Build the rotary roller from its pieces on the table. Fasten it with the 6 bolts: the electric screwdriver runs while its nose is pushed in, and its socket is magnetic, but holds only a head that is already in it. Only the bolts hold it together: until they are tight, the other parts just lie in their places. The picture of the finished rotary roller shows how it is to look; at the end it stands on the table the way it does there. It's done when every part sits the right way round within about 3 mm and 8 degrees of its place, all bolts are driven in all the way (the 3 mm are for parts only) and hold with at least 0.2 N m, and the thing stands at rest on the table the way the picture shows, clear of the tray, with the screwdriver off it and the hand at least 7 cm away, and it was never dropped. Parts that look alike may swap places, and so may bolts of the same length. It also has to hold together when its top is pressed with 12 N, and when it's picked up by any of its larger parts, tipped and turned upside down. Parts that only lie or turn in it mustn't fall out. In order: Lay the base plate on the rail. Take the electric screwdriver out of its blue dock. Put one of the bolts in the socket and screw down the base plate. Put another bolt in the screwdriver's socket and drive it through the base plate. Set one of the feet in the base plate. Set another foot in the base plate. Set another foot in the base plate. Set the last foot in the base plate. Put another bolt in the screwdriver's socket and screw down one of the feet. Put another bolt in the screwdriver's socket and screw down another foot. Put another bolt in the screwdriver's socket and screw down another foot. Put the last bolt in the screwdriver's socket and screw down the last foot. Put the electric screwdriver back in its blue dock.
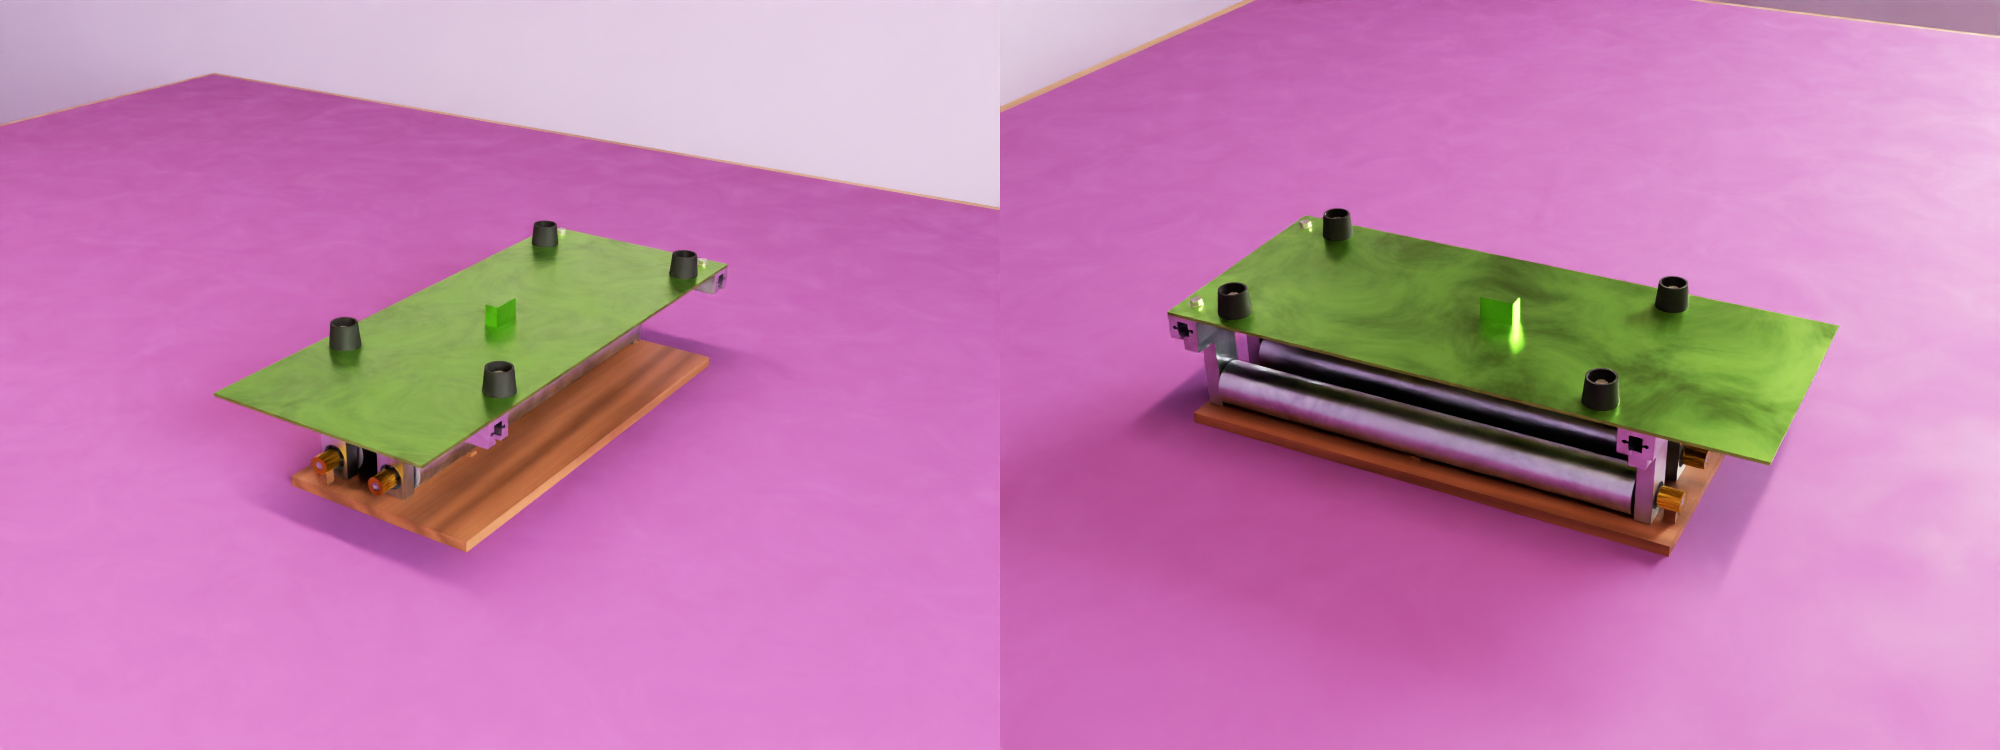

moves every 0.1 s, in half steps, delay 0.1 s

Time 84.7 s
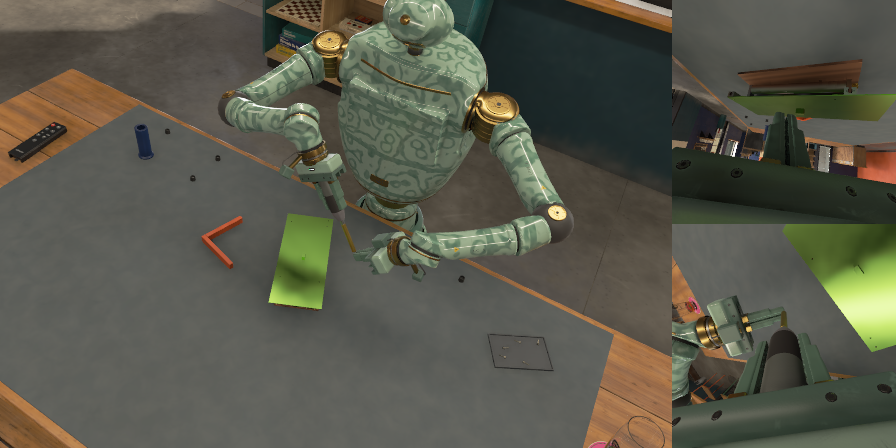C545 R527726490544584467434555551033e457710559 L541759480440566546438498422002e643706468

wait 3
L502500500
hold
R504500501
R506502501
R506504503
R506504503498496500500
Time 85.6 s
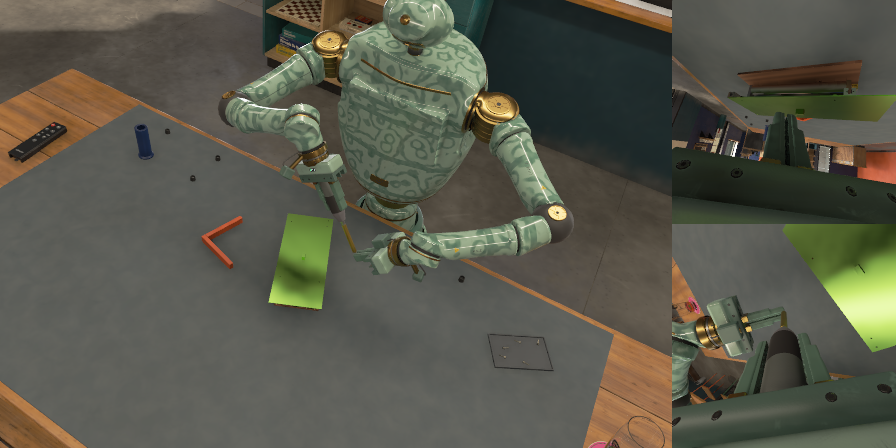C545 R527727490544584467434555551033e458710559 L542760480440566546438498422002e643706468

R506504503489476508500
R506504501479456517500
R504502499472444522500
R502502498472442522500
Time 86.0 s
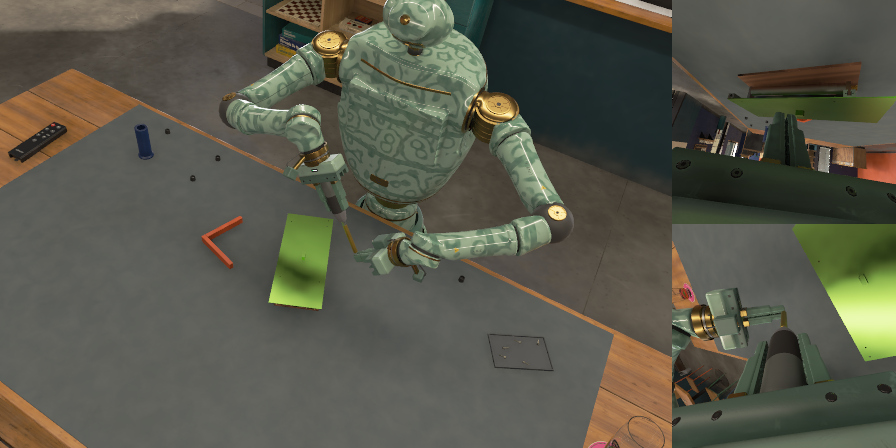C545 R528727491544584467424554536033e458711559 L542760480441566546438499422002e643706468

R502502500472444522500
R502500502477456519500
R502500502497494504500e507506497
R502500500516532486500
